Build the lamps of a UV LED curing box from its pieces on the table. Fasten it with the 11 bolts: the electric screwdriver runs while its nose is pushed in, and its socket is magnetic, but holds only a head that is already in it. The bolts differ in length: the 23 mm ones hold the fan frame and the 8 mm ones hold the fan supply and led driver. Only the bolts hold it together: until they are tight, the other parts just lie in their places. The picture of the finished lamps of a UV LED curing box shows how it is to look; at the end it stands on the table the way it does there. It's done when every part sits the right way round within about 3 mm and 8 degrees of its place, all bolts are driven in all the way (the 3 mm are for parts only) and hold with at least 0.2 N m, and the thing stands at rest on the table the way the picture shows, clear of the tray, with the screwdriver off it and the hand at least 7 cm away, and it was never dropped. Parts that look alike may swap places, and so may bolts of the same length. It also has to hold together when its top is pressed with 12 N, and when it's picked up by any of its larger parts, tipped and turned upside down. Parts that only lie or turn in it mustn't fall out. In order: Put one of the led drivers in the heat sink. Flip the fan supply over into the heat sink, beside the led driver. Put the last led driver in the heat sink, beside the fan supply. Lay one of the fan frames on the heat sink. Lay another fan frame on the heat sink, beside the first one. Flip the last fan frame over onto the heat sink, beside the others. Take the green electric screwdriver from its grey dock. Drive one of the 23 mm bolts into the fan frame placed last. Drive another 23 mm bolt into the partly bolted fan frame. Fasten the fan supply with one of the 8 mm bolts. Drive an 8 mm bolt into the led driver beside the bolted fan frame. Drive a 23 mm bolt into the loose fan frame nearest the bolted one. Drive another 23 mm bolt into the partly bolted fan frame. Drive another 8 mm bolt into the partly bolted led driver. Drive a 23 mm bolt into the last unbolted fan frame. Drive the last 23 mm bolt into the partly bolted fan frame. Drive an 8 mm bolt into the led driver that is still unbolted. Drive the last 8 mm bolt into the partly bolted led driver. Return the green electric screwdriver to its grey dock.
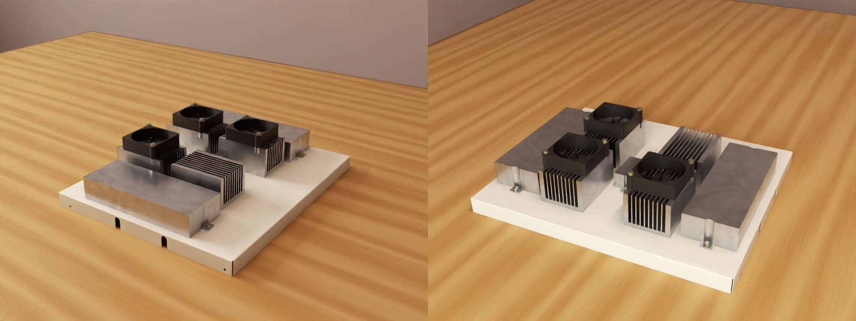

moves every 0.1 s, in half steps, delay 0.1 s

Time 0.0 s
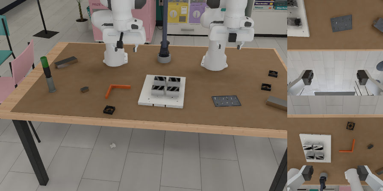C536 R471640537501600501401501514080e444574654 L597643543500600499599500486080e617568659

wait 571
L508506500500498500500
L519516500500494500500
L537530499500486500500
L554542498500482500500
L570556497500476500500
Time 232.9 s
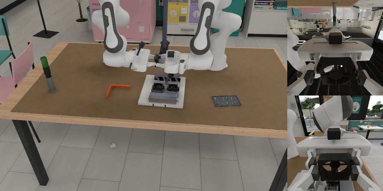C536 R510671570599499485485501401052e440577649 L511671571401501514486500401074e597577629

L516498499
L532498496
L548500492
R494500502 L566502482
R489500504 L575502471
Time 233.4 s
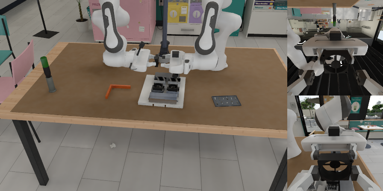C536 R510671570599499485485501401052e440577649 L519671570401501514486500401074e599576629

R480500504501500502500 L584502461
R474502504501500504500 L589502458
R476506505501500510500 L596500460
R487510504503500518500 L597498468
R503512503504500528500 L600496479
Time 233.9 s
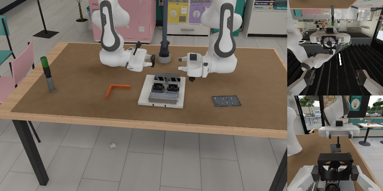C536 R505672572599505485485501401052e440576651 L542671560401501513487500401074e605577626

R513514502504500534500 L601496489
R521516502506500538500 L605498495
R523518499506500538500 L603500502
R523518499506500538500 L595500510
R521518502506500538500 L583500516
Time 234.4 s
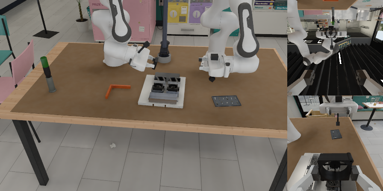C536 R509676572593535486485501401052e443573658 L569671558401501513487500401074e613576624

R520518504506500540500 L559500515
R523518506506500540500 L536502510
R521518508506502538500 L516500505
R521520514506502538500
R520520523506500538500
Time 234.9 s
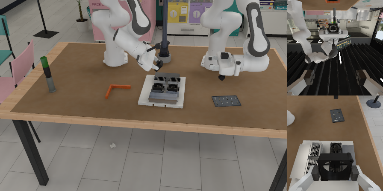C536 R514681574576565489484502401052e448572661 L580671561401501513487500401074e617576624

R522520529506500538500
R520520530504500539500 L500500500
R520522530504500539500
R522524531506500538500
R524526530505500536500
